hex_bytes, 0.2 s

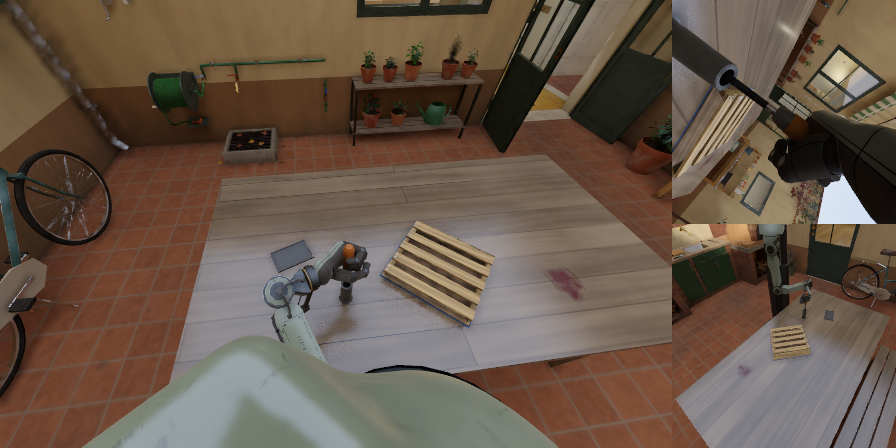R 105 604 352, 99 5 -14, 14 4 99, 0, tips 44 76 123, 27 49 77, 7 48 77, -13 45 71. Base. Head 50 50. Camera 845, 0 77 64, 100 0 0

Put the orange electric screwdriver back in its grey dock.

93D810804800800800FFF800800800800800800800800800800800800800800800800800
